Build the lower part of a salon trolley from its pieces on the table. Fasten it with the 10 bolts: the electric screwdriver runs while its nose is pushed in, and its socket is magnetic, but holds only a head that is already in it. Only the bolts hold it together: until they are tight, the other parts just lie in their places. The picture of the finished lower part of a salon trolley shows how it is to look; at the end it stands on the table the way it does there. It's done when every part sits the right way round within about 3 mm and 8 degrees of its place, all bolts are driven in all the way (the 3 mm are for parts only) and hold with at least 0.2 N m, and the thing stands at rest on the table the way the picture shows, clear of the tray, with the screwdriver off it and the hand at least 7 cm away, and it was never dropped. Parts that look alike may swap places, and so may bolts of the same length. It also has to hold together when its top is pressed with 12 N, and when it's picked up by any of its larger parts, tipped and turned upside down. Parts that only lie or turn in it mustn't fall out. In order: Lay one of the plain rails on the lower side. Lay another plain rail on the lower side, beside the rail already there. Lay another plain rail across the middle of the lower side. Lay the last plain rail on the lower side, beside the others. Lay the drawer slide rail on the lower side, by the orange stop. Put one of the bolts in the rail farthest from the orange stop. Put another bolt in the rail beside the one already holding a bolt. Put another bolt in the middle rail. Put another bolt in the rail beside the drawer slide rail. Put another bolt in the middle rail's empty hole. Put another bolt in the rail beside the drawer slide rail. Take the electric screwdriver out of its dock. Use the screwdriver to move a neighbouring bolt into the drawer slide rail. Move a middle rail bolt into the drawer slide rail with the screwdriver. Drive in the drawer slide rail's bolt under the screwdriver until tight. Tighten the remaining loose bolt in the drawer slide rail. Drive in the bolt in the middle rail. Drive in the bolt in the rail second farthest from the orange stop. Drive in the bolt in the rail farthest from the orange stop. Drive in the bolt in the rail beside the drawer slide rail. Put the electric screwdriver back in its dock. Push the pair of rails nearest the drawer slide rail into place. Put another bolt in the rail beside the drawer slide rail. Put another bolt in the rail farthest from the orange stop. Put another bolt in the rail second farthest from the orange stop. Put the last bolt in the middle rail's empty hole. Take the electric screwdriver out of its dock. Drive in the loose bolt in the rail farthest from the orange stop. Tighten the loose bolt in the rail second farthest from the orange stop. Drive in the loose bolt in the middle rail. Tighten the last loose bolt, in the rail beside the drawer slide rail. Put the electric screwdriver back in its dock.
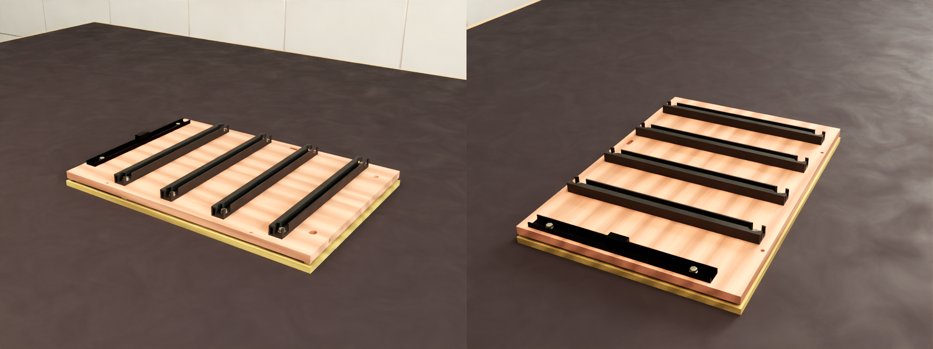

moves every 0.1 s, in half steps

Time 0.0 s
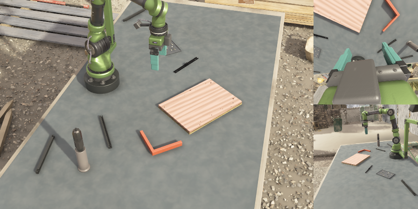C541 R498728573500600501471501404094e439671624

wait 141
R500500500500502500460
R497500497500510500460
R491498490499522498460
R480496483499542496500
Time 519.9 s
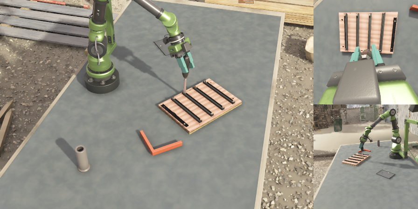C541 R530761603536588469435500424035e443671633

R504500499
R501500497
R501500497
R499500498
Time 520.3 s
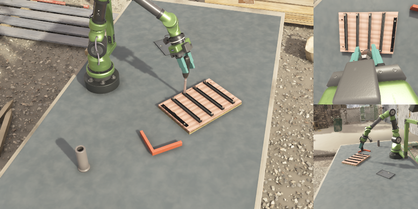C541 R530761602535589470435500424035e444671632

hold
R500502500
hold
hold
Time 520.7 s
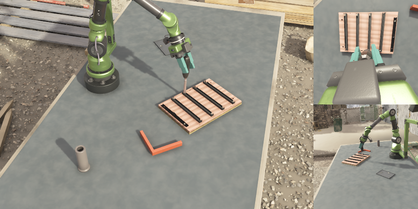C541 R530761602535588469435500424035e444671632

hold
R500504500
hold
hold
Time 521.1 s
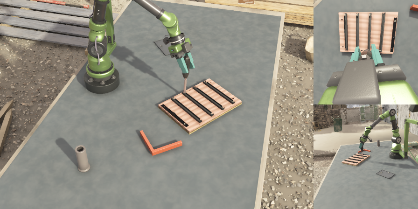C541 R530761602535588469435500424035e444671632

R500502500499498498500
R501502502499490498500
R501502504499478498500
R502502506500466500500
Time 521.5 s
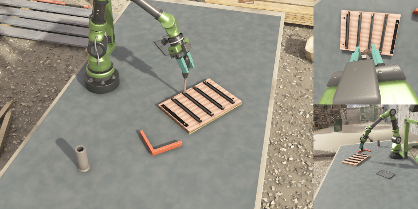C541 R530761603539588473443500418035e442671632

R502500506500456500500
R502502508500452500500
R503502510500452500500
R503500510500452500500
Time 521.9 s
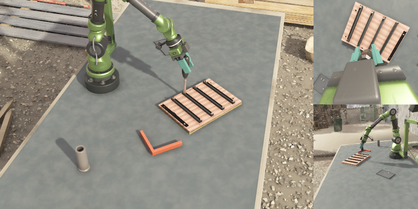C541 R531761604546588488474500403035e440670631

R502496508502458499500
R500490506503468501500
R499480503501480502500
R492474496500494500500
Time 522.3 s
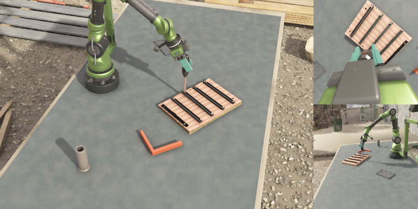C541 R531758605547588498494500400035e440670630

R482476483500504500500
R464484465500512500500
R451494448500518500500
R442498441500522500500
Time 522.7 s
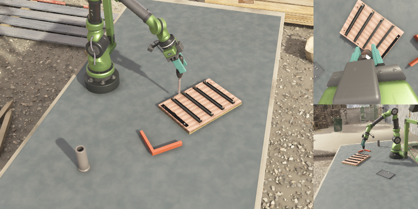C541 R523756597547588493485501401035e434669630

R439498439500524500500
R437498440500524500500
R441502445501522502500
R453508456501518502500
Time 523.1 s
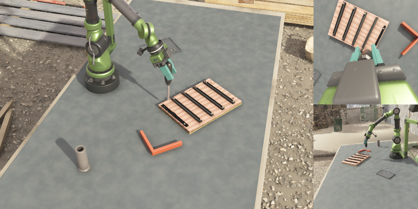C541 R510756585545588486468501405035e427669632

R467512468500512500500
R483514484500506500500
R494510494
R497506499
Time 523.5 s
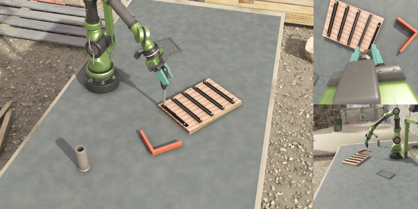C541 R507759582545588484465501406035e427669631

hold
hold
hold
hold
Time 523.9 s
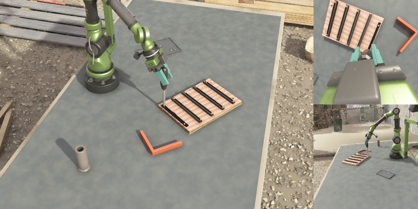C541 R507759582544588484465501406035e427669631

hold
hold
hold
hold
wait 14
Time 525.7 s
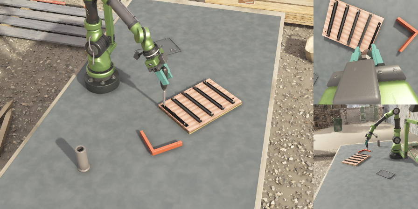C541 R507759582544588484465501406035e427669631

hold
hold
hold
hold
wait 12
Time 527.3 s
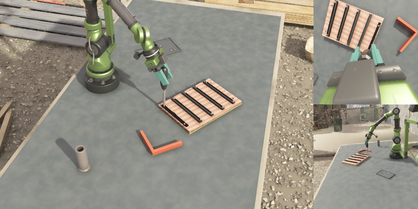C541 R507759582544588484465501406035e427669631

hold
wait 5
R500500500
R503502501
R503504501
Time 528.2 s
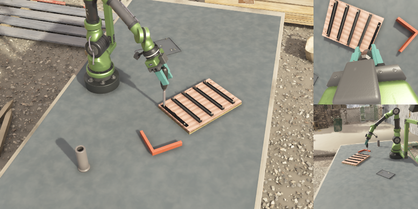C541 R507759582544588484465501406035e428669631

R501504502
R498504501
R499502503
hold
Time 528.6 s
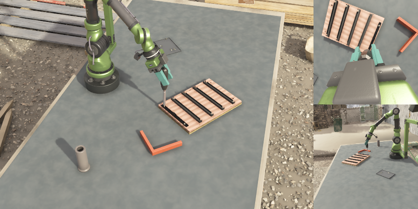C541 R507760582545588484465501406035e428669631

R501502502
R502502499
R502502499500500500500
R501502497
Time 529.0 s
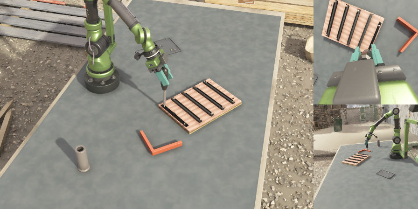C541 R507760582544588484465501406035e428669631

hold
R499504498
hold
hold
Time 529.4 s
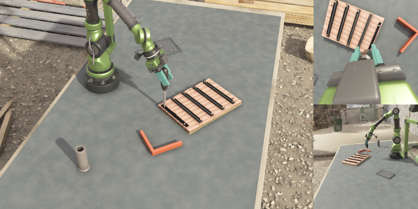C541 R507760582545588484465501406035e428669631

hold
hold
hold
hold
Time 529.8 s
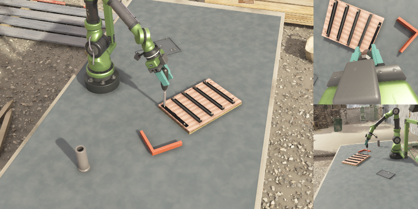C541 R507760582545588484465501406035e428669631

hold
R501502502
R501500502
R501498502
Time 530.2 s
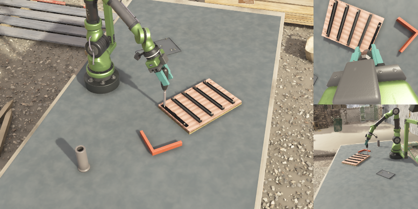C541 R507760582544588484465501406035e428669631

R500498500
R499500498
hold
R498502501
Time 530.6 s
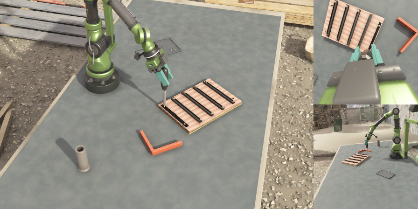C541 R507760582545588484465501406035e428669631

hold
R497502503
R499502503
R501502502
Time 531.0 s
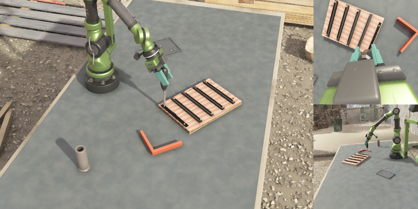C541 R507760582545588484465501406035e427669631

R503502501
hold
R502504499
R499504498
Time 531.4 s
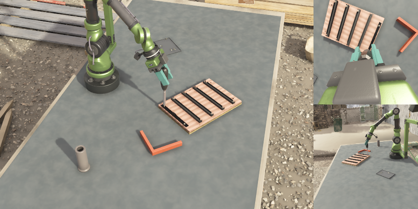C541 R507760582544588484465501406035e428669631

hold
hold
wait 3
R500502500
R499498498
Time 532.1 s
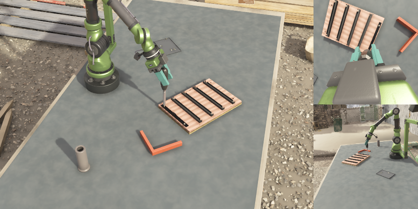C541 R507760582545588484465501406035e428669631

hold
R501500497
hold
R501502497
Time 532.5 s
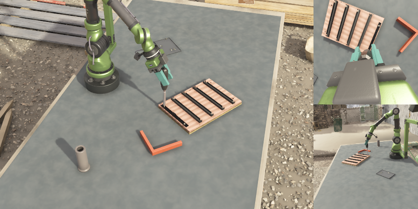C541 R507760582544588484465501406035e428669631

hold
R499502498
hold
R497502499
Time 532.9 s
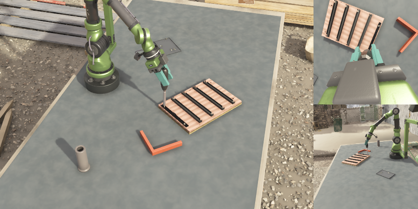C541 R507760581545588484465501406035e428669631

R498502501
R499504503
hold
R500504500
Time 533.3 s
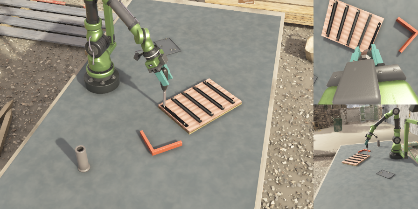C541 R507760582545588484465501406035e428669631

hold
hold
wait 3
R500502500
R503500501
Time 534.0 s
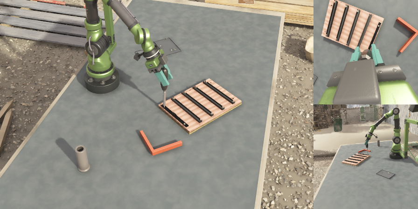C541 R507760581545588484465501406035e428669631

R505498503
hold
R501500504
hold
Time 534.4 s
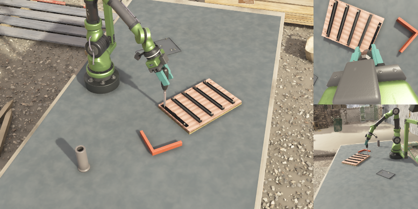C541 R508760582545588484465501406035e428669631

R501502502
R502502499
hold
R501502497
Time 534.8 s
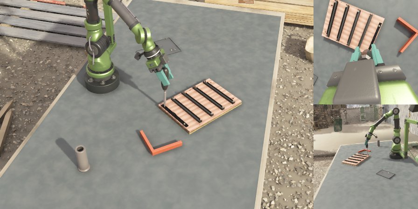C541 R508760582544588484465501406035e428669631

R499504498
hold
hold
hold
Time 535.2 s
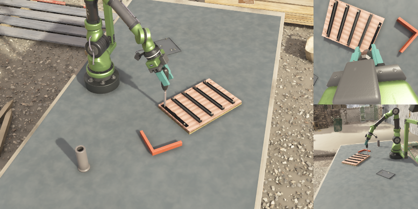C541 R508760582545588484465501406035e429669631

R500504500
hold
hold
hold
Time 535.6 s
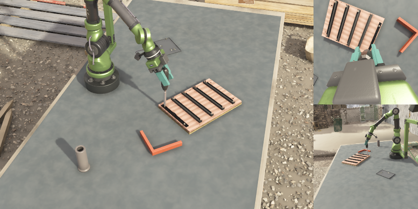C541 R508760582545588484465501406035e429669631

hold
hold
R498502501
R494498502
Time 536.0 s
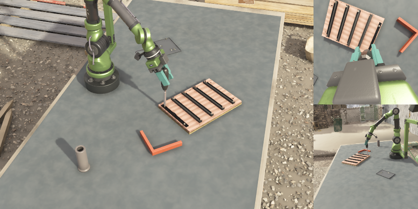C541 R508760582545588484465501406035e428669631

R494498500
R495500497
hold
R498502501
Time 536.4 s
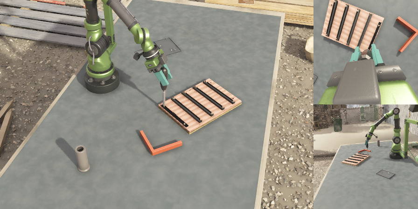C541 R507760582545588484465501406035e428669631

hold
R501502502
R503502501
hold
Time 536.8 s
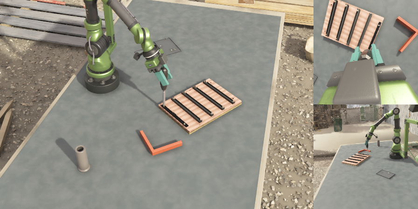C541 R507760582544588484465501406035e428669631

R503502501
R502504499
hold
hold
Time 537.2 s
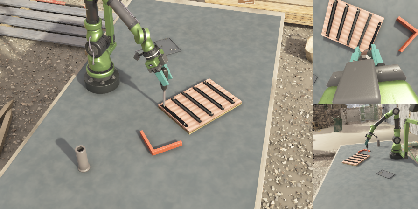C541 R507760582544588484465501406035e428669631

hold
R500504500
hold
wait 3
R501500502
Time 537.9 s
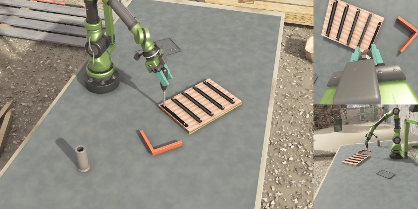C541 R507760582544588484465501406035e428669631

R503498503
R503498503
R503500501
hold
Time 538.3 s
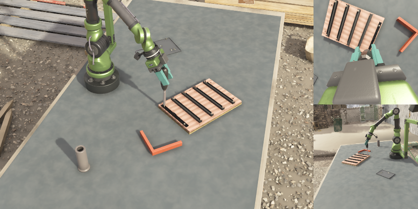C541 R507760582544588484465501406035e428669631

R500502500
hold
R498502501
hold
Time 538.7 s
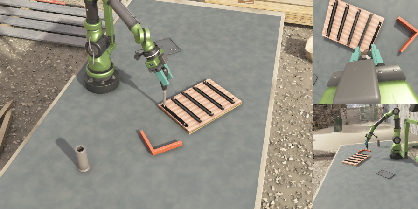C541 R507760582545588484465501406035e428669631

R499504503
R501504502
R503504501
R503504501
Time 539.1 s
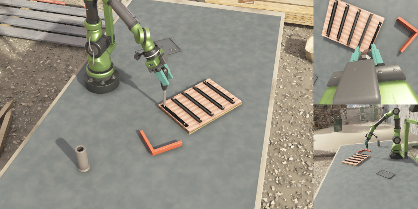C541 R507760582544588484465501406035e428669631

hold
R500504500
hold
hold
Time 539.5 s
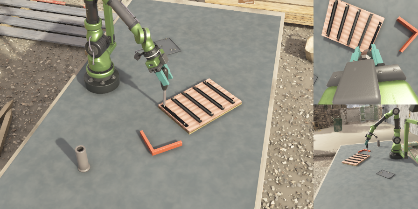C541 R507760582544588484465501406035e428669631

hold
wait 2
R501500497
R502496493
hold
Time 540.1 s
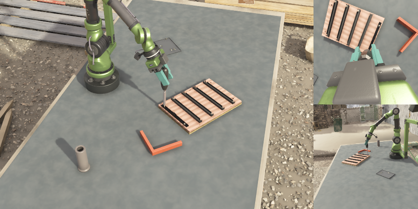C541 R507760582544588484465501406035e428669631

R501500497
hold
R502502499
hold
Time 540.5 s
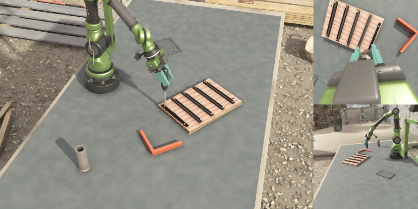C541 R508760581545588484465501406035e429669631

R499502498
R497502499
R497504499
R498504501
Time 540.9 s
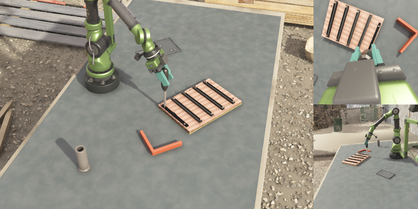C541 R508760581545588484465501406035e429669631

R498504501
hold
R500506500
hold
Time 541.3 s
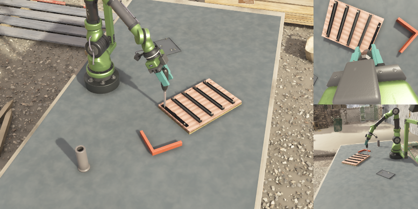C541 R507760581545588484465501406035e429669631

hold
hold
hold
hold
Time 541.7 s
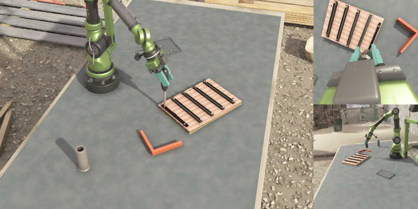C541 R508760581545588484465501406035e429669631

hold
R500498500
R500494500
R500494500
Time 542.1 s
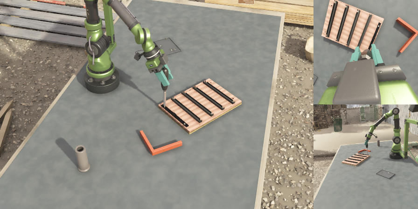C541 R507760581545588484465501406035e428669631

R500490500
hold
hold
hold
hold
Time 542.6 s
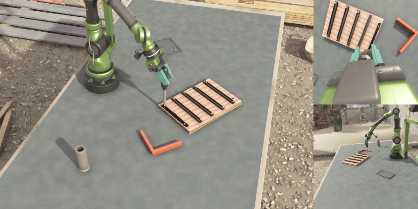C541 R507759581545588484465501406035e428669631

hold
hold
hold
hold
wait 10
